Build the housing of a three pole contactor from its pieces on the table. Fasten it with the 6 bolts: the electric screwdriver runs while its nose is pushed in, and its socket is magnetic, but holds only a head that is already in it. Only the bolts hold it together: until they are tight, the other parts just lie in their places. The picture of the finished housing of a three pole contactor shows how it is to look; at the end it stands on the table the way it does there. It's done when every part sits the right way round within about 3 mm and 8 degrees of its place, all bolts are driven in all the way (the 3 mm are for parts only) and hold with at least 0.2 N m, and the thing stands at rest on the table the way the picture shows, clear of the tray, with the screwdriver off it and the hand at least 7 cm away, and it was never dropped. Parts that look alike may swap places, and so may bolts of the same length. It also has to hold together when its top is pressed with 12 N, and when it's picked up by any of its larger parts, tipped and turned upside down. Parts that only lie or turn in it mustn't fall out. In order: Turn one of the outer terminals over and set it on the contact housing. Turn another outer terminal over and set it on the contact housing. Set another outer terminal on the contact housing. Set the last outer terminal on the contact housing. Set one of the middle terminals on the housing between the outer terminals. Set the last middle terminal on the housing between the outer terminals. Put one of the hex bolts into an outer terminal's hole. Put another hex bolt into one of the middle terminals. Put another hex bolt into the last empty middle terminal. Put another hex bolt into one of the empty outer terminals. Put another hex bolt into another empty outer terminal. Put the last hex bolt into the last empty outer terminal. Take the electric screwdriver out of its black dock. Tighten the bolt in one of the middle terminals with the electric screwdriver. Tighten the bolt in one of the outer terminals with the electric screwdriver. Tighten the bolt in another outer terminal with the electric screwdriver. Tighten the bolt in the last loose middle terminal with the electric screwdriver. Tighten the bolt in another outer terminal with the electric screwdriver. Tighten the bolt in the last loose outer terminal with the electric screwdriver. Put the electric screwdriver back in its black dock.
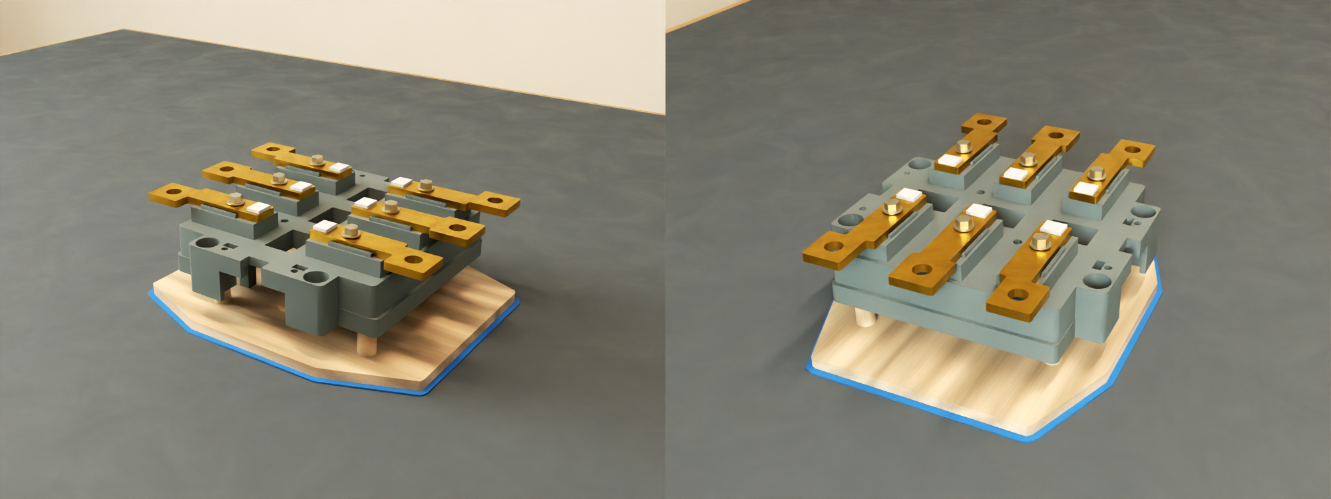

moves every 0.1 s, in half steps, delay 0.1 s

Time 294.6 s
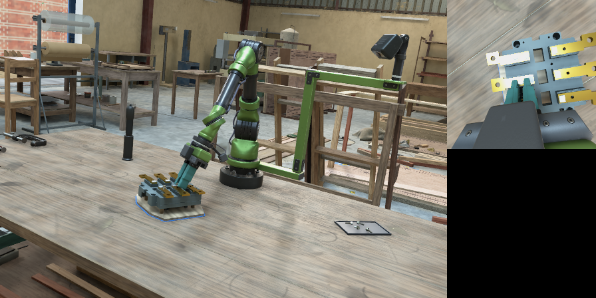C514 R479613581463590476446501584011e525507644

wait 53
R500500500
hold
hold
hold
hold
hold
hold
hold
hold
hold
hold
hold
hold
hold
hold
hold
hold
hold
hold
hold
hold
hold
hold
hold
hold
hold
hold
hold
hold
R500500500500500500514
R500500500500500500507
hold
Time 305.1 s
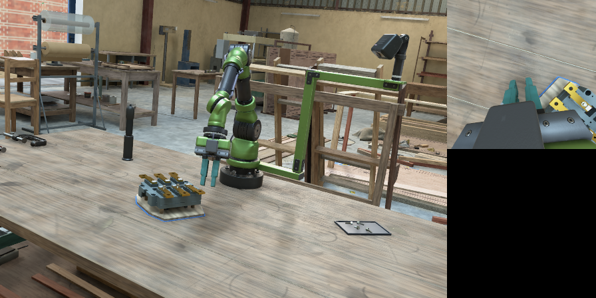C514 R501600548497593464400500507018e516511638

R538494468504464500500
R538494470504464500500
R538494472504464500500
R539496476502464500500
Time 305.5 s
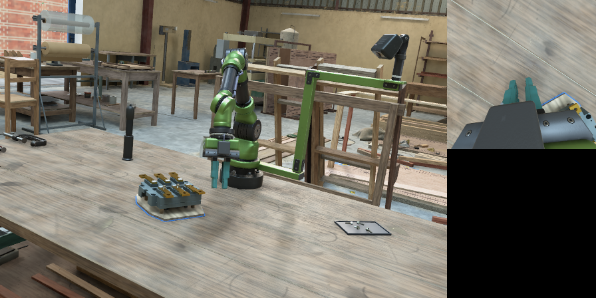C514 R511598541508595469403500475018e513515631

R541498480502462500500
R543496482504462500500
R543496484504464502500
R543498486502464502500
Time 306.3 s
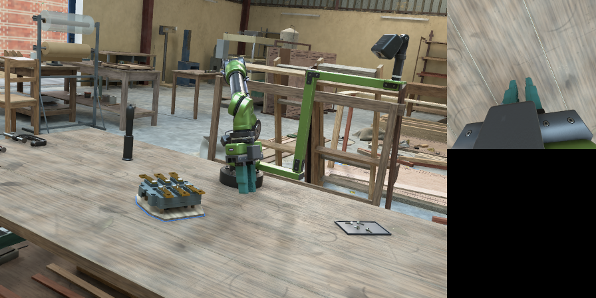C514 R529597535519596481429500430018e513522622

R548498499502462502500
R550500503502464502504
R550500505502464504497
R552500507502464504500
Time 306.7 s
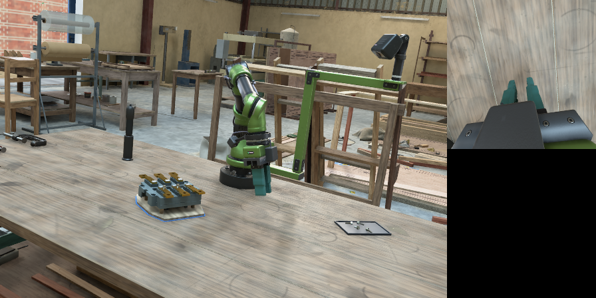C514 R541596535521597489455500411022e517526616

R552500509500464504500
R552498509500464502507
R554498509502462502500
R554500509502462504500
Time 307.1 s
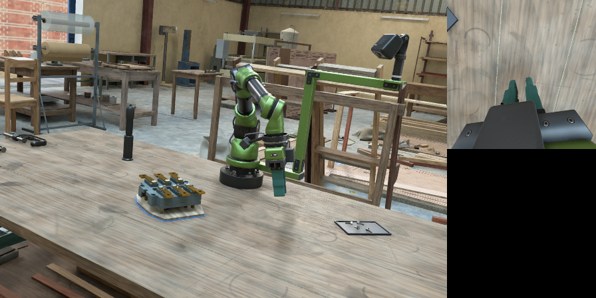C514 R551596537521598495478500402019e520527614

R554500509500464504500
R551502511500464504500
R551504511500464504500
R551504511500464504500
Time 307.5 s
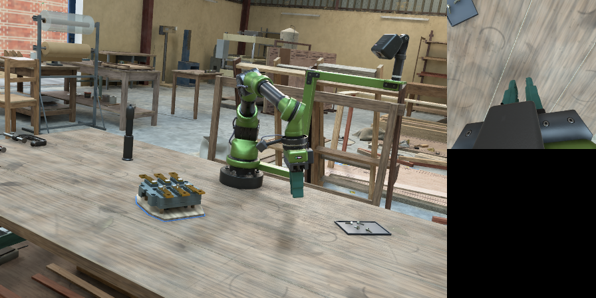C514 R563597539518598501506500400019e526530611

R549506513500464502500
R545508515500462502500
R545508515498462504500
R545510517498464504500
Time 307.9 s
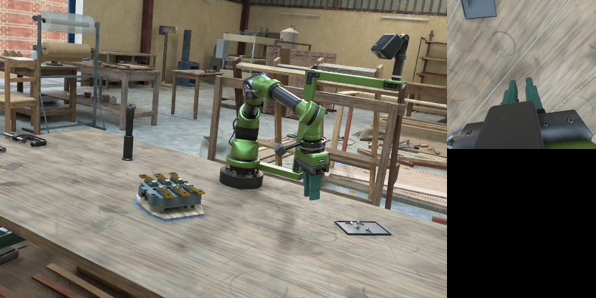C514 R574598542515599505535500406019e531533609

R545512519498464504500
R545510521498464502500
R545510523498464502500
R543512522498464504500
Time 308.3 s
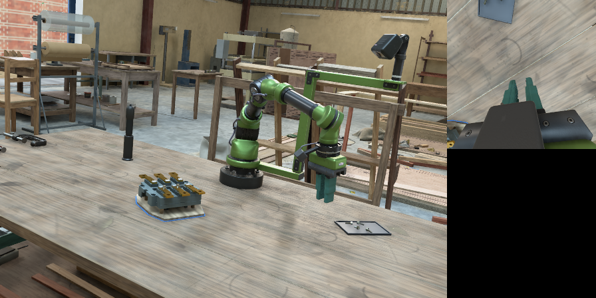C514 R584600546511599507559499419019e537534608

R541514524498462504500
R541516524498462502500
R541518524498464502500
R541518526496464502500
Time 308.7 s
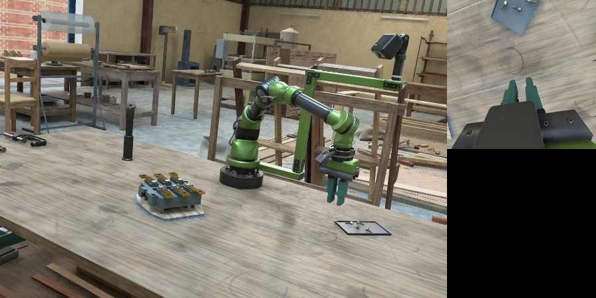C514 R593604551506600508580500440019e542535608

R538518528496464502500
R536518530496464502500
R536522530498464500500e508504498
R534522530498462500500
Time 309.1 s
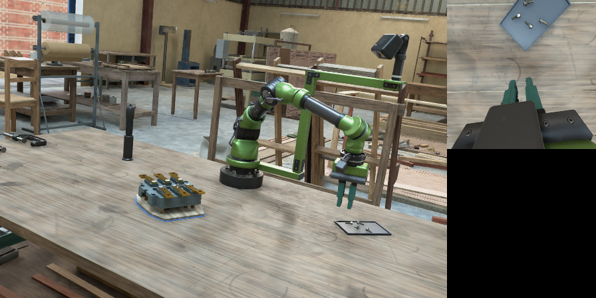C514 R601608558502600506593500464019e546535609

R534522530496462502500
R536522532496464502500
R534522532496464500500
R532522530496464500504
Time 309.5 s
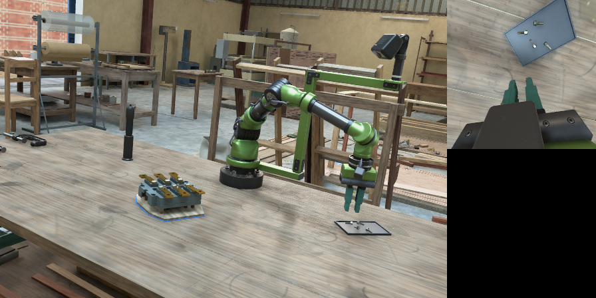C514 R609613565500600504600500491019e549536609

R534522530496464500500
R536524530496464498500
R534526530498464498500
R532530528498468500504
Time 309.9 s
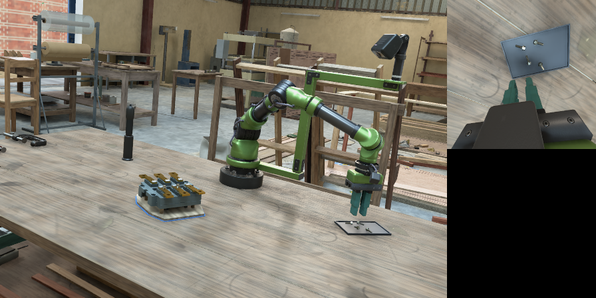C514 R618619572500600501597500523023e554538609

R525532519498478500497
R511532511498488500500
R502522504
R500508502500500498507
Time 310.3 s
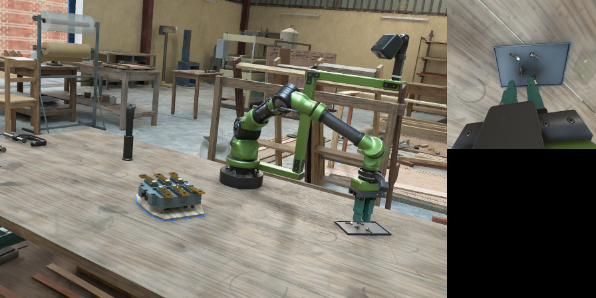C514 R621625575500600499594500534021e556540609

R500502500
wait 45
R500500500500500500497
R500500500500500500507
hold
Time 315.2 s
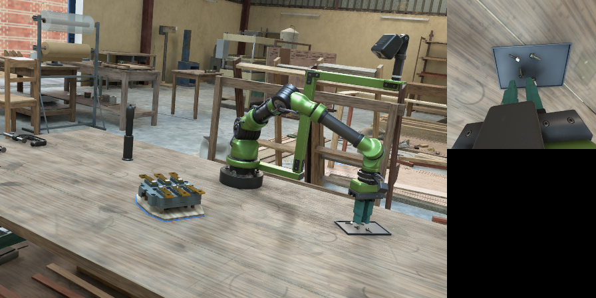C514 R621625575501600500594500534020e556540608

R500508500
R500518500
R500524502500502502500
R500524502
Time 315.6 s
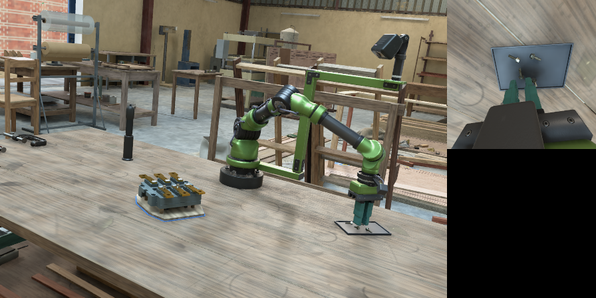C514 R621627575501600500594500534017e556541608

R502520500
R500516500
hold
hold
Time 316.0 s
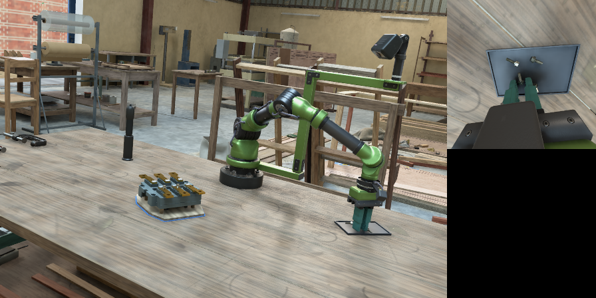C514 R621632575500600500594500533017e557543607

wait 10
R500500500500500500483
hold
hold
hold
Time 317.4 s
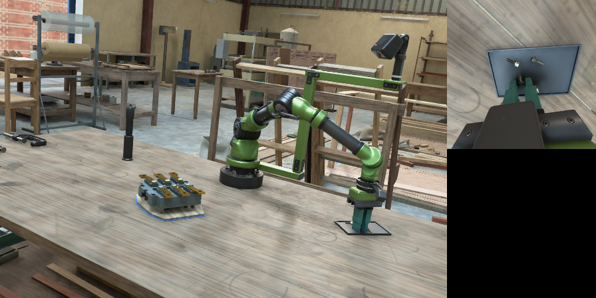C514 R621632575500600500595500533011e557543607

hold
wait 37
R502490498
R500476498
R486460491496500498500
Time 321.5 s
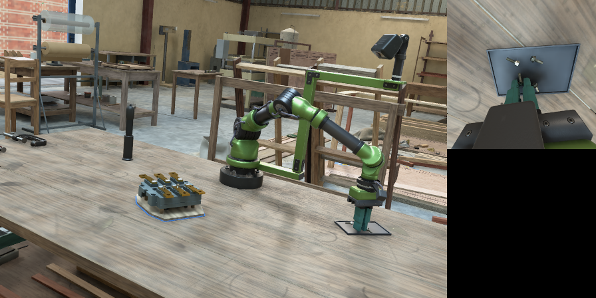C514 R621629575500600499594500533011e557542608

R467450482492500496500
R441450475486500495500e437450512
R420458469480500495500
R408462463478500493500
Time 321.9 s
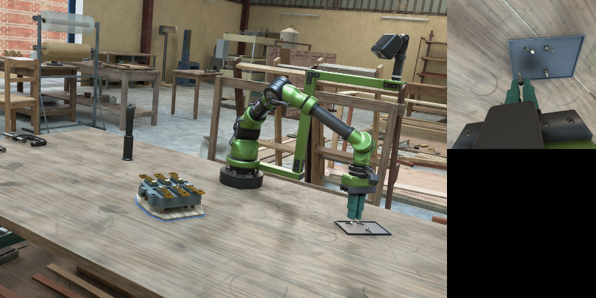C514 R612620571503600491594500533011e549535610

R404462460478500493500
R406464463478500493500
R408468465478502493500
R406470467478502493500
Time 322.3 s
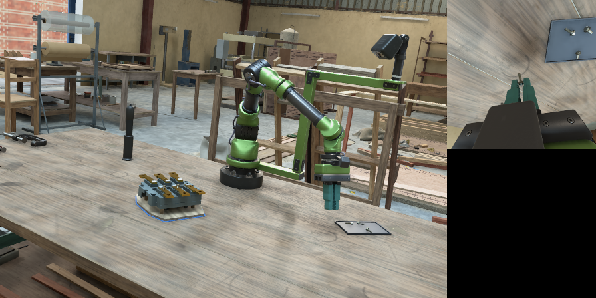C514 R591612562509596474595500533011e532523618

R402474470478500495500
R399476478478500495500
R399478486478500493500
R398482490476500493500
